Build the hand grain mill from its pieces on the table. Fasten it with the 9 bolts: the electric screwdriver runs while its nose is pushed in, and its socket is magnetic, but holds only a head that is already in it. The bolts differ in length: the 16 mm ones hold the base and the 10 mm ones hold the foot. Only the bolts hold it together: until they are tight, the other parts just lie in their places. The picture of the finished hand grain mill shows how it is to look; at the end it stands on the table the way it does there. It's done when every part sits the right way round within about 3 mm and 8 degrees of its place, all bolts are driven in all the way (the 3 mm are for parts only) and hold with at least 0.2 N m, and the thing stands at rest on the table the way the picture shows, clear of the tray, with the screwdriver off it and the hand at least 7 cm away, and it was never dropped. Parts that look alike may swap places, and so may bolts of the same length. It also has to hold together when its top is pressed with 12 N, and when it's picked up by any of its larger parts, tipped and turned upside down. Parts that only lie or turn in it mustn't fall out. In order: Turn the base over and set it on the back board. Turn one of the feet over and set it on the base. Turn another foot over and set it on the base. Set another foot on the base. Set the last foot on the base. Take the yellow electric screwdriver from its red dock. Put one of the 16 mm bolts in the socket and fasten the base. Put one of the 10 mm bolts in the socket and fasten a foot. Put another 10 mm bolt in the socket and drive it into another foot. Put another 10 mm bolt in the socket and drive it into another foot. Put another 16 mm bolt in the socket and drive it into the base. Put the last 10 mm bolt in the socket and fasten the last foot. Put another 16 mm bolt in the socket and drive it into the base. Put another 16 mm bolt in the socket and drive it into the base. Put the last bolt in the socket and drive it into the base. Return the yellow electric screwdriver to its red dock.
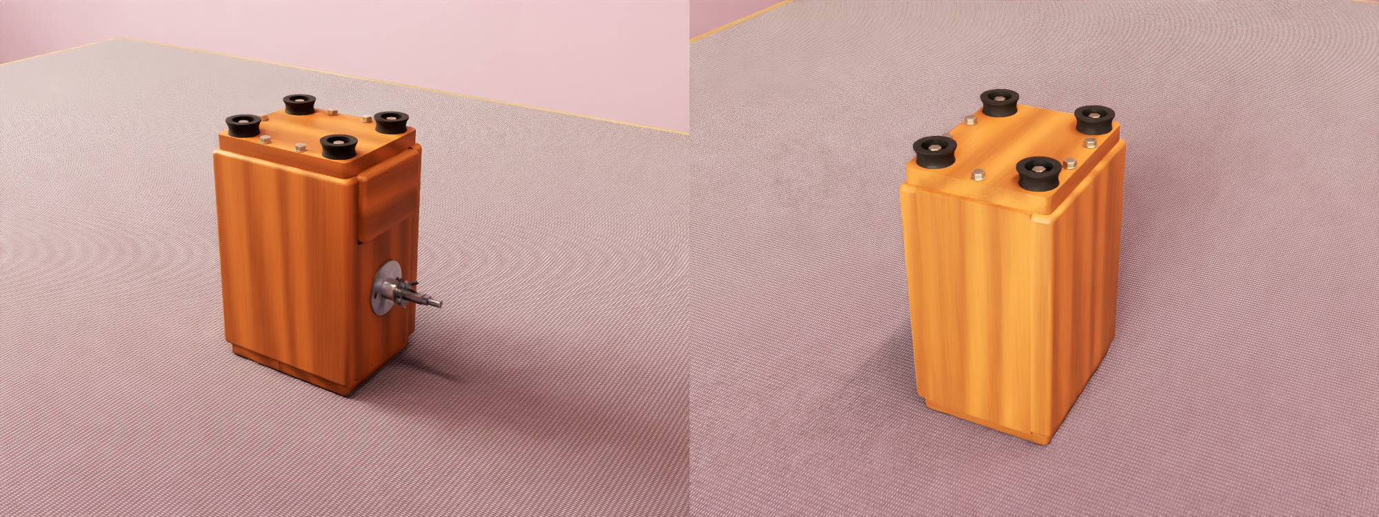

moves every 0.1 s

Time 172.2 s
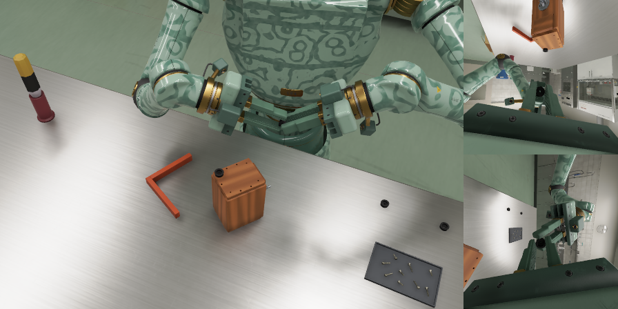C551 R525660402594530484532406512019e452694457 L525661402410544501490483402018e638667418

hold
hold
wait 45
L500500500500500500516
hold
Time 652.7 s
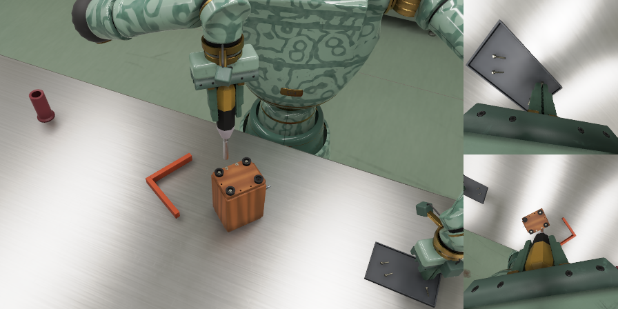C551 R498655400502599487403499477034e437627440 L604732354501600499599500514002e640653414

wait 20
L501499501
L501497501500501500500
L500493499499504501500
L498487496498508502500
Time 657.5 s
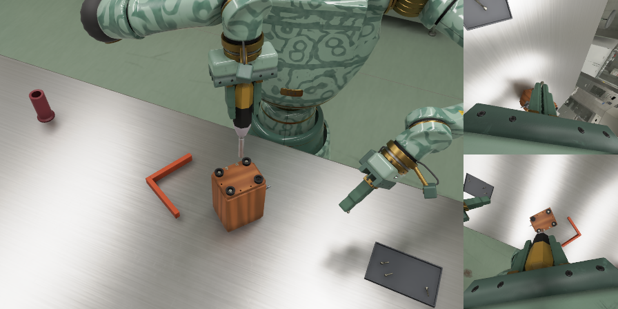C551 R508654401502599488403499477034e444624436 L555696377434567466444426463002e656659428

R532496505 L478495520473521497500
R532498505e525497488 L478496521472520497500
R528500504 L478496521471519497500
R524502503 L478497521470518496500
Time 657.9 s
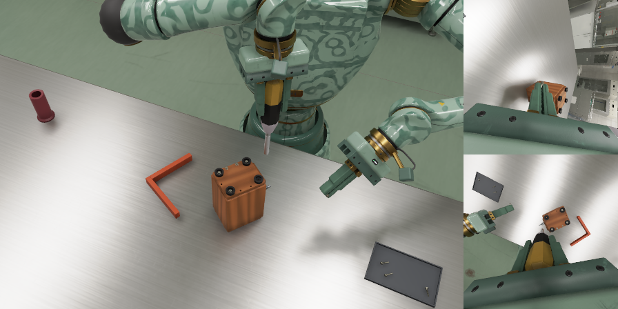C551 R521654402502599488403499477034e453622431 L547695385426555462437423512002e656664429

R518501503 L477497521470518496500
R512501503500499500500 L478497522470516496500
R506501502 L479498521469515495500
L479499521468514495500
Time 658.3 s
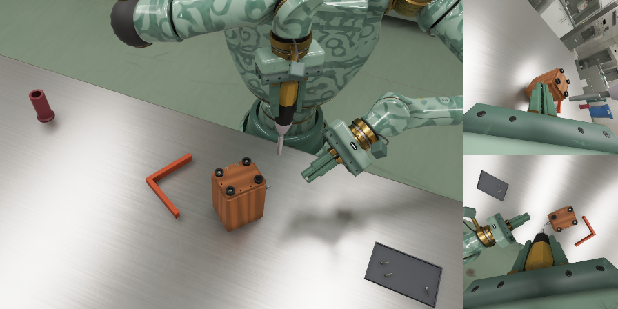C551 R526655403502599488403499476034e458622429 L538694393419543459441443557002e653671430

L479500521468513495500
L479501522467511495500
L481501521470509496500
L484502518474508496500
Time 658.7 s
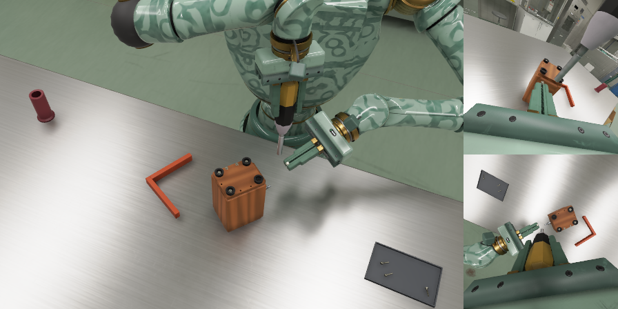C551 R526655403502599488403499476034e458622429 L529694402415529456450480584002e648680432

L489501513481506497500
L493500509487504498500
L496500506493502499500
hold
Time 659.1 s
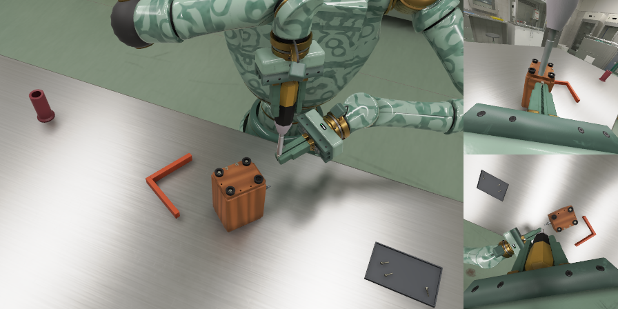C551 R526655403502599488403499476034e458622429 L526695406413522457455500589002e646684434

hold
L500499500500500500500
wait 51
R500498502
R500499504
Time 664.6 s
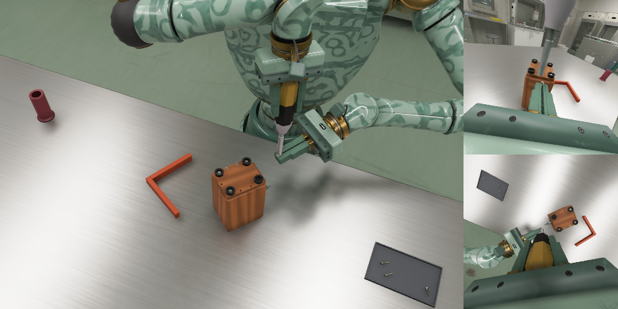C551 R526655403502599488403499476034e458622429 L525695406413522457456500590002e646684434

R499501506
R499504506
R499506505
R500505503
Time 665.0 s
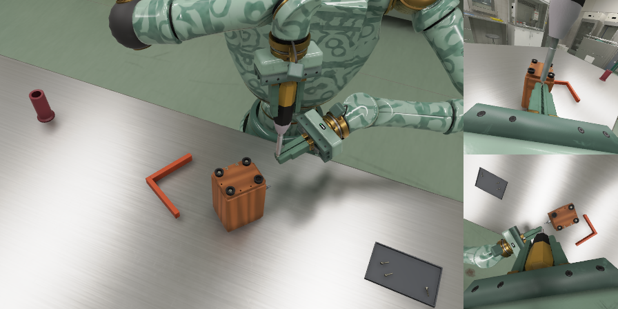C551 R526657405502599488403499476034e457623429 L525695406413522457456500590002e646684434

R500504502
R500503501
R500504501
R500505500
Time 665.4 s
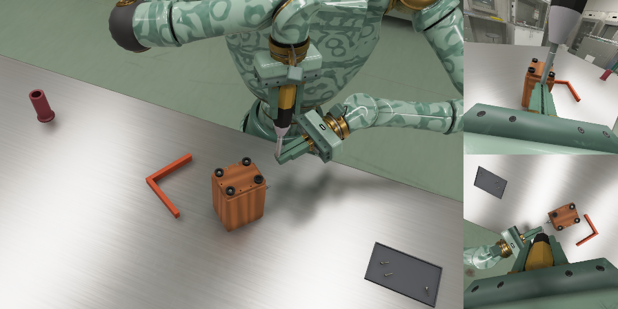C551 R526659405502599487403499476034e456624429 L526695406413523457455500590002e645684434

R500506501 L500497501499500501500
L499496501497500504500
R500504501 L499496500496500508500
L498496500494500512500
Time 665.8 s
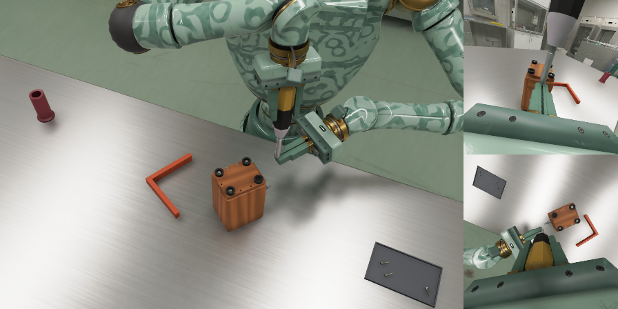C551 R526660405502599487403498476034e456625429 L525695406412516456456500590001e646686436

L498496500493500513500
L498496501494500511500
R501501501 L499498500496500507500
R500499501 L499498500498499504500
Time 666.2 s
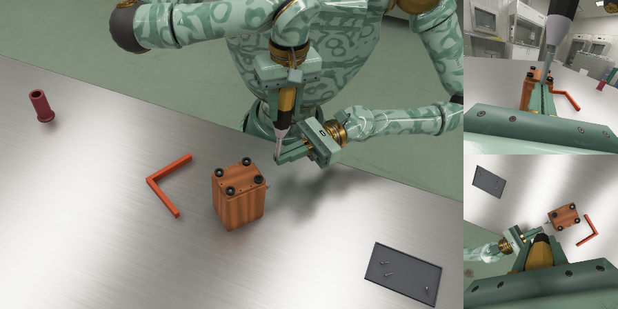C551 R526660405501599487403498476034e457625429 L525695405410502456456501590002e644695446

R500498501
R500497501 L500498501499500501500
R500497501
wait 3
R501498501
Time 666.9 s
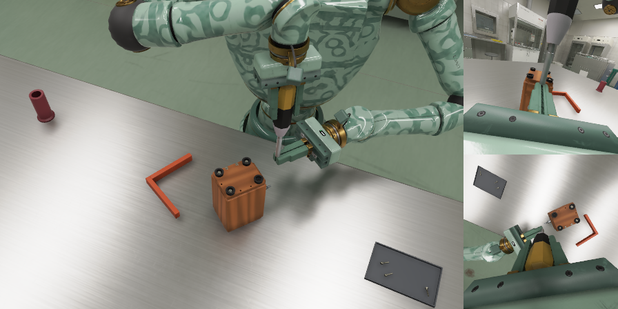C551 R526659405502599488403499476034e456624429 L525695406410501455455501590002e644696448

hold
hold
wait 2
R500498501500500499500
hold
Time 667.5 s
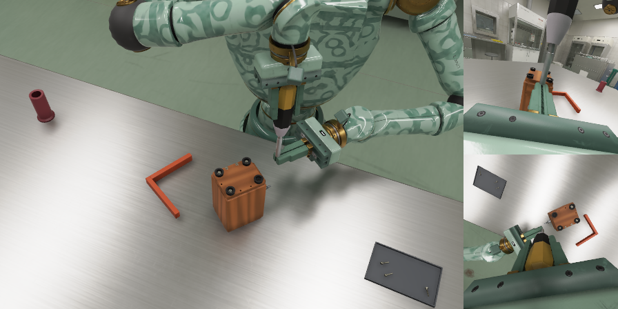C551 R526659405502599488403498476034e456624429 L525694406410501455455501590002e644696448

hold
hold
hold
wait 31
L500500500500500500514
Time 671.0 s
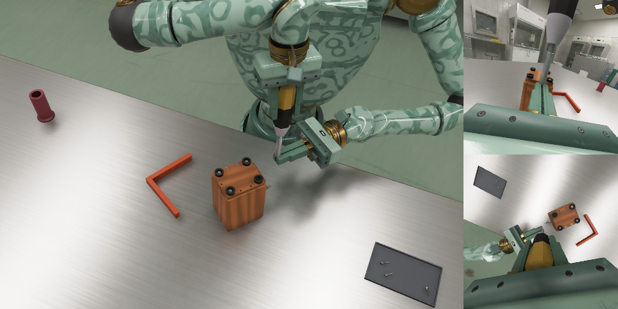C551 R526659405502599488403499476034e456624429 L525695406410501455455501590008e644696448

L500500500500500500509
hold
hold
R500498500
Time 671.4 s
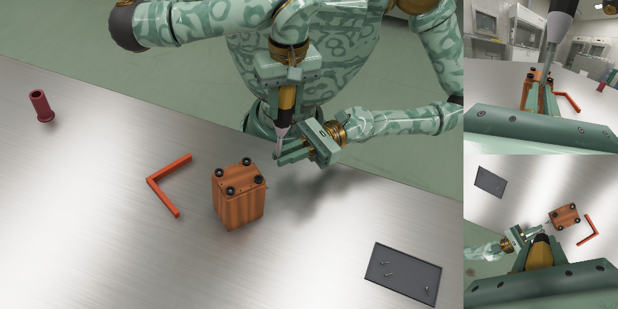C551 R526659405502599488403499476034e456624429 L525695405410501455455501590011e644696448

hold
R498496496e501502499
R495493490
R492492483
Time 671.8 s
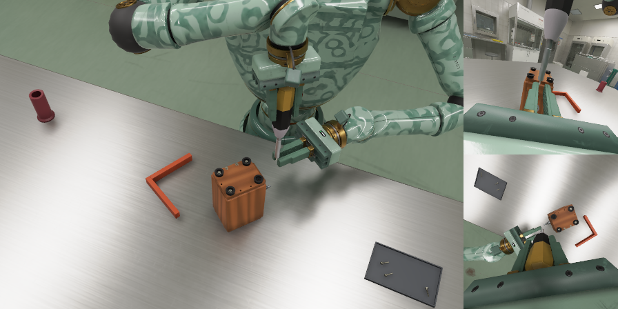C551 R525658402502599488403499476034e456625429 L525695405410501455455501590011e644696447

R488493478
R485497477 L498497500501500499489
R483499478 L495494498502500497500
R484500482 L491492496502500495500
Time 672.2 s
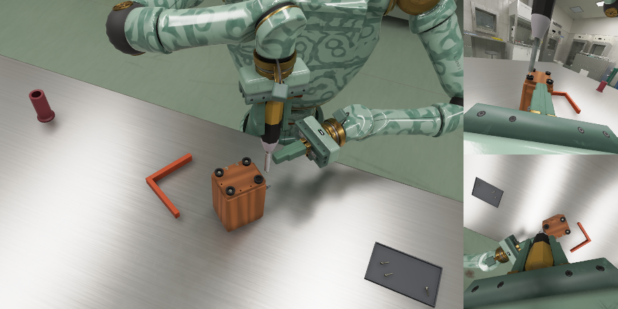C551 R518657393502599488403499476034e455626429 L523693405411504455455501589000e644695444

R487500489 L487491494503500493500
R492500495e497506501 L483493492504500492500
R496499498 L480497490505501491500
L480501490504501491500
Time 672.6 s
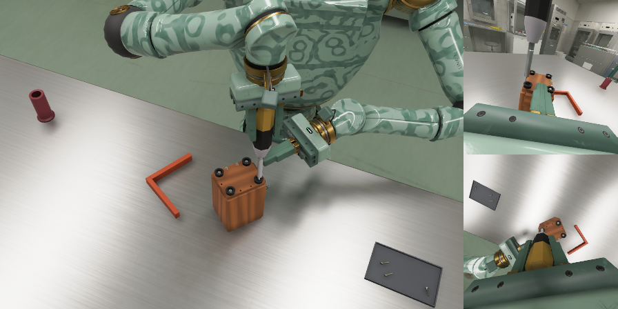C551 R515658390502599488403499476034e453628430 L516691401411516456456501590000e638687431

L481503491504500491500
L485504493504500493500
L490506495503500495500
L494507498
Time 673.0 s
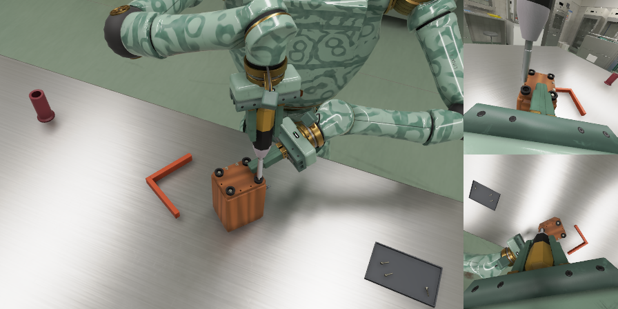C551 R515658390502599488403499476034e453628430 L510694398413526457456501590000e630682423

L497507499
L500507500
L501511501
L501514500
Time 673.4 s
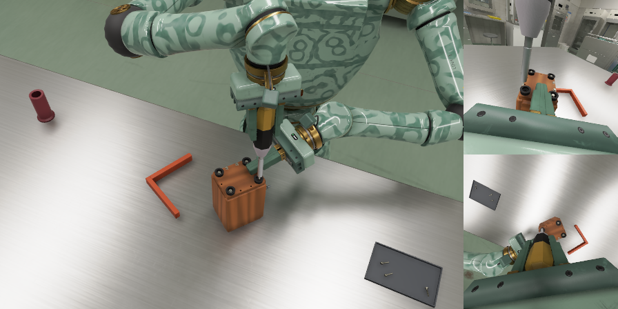C551 R516658391502599488403499476034e453628430 L510694398413524457456501590000e629683423

L501516500
hold
hold
hold
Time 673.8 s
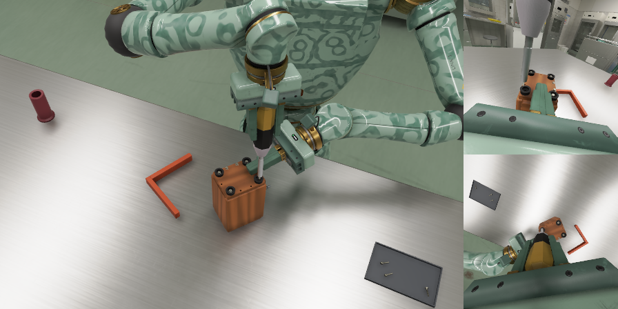C551 R516658391502599488403499476034e453628430 L510694398412522457456501590000e630684424

hold
L501517500503500495500
hold
hold
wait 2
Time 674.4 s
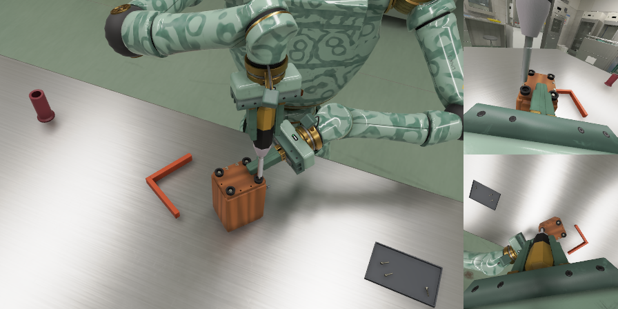C551 R516658391502599488403499476034e453628430 L510694398412522457456502590000e630684424

hold
hold
hold
hold
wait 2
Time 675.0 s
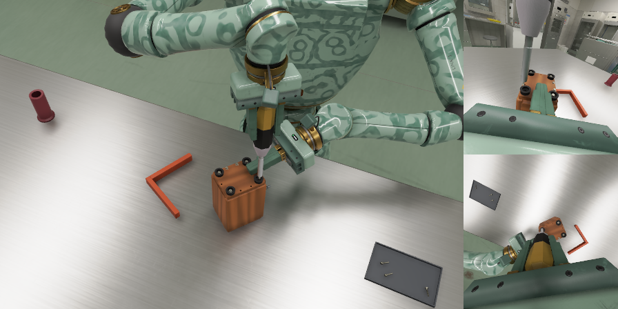C551 R516657391502599487403499476034e453628430 L510694398412522457456502590000e630684424

hold
hold
hold
hold
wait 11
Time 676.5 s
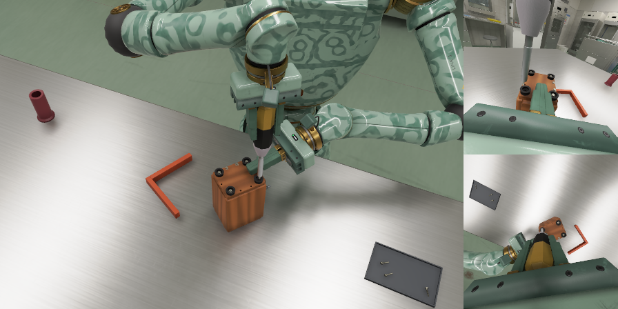C551 R516657391502599487403499476034e453628430 L510694398412522457456502590000e630684424

hold
hold
hold
hold
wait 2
